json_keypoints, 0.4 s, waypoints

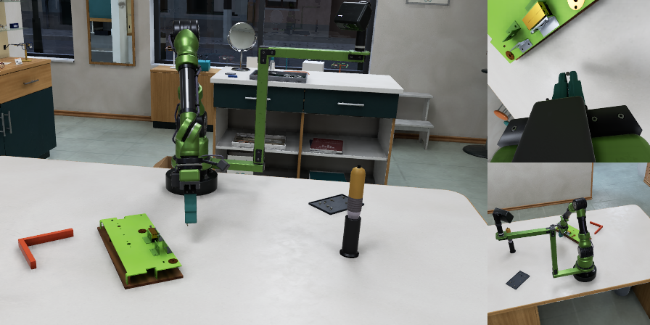R 400 86 69, 32 10 -94, -92 -18 -34, 6. Camera 1586 345 612, -95 -10 -31, -12 99 4
{"arm": {"points": [361.0, 73.6, 182.0, 412.0, 88.3, 73.6, 387.8, 83.6, 64.7]}}

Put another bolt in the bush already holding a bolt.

{"arm": {"points": [384.4, 41.8, 183.1, 411.1, 29.2, 66.3, 392.0, 23.0, 64.4]}}
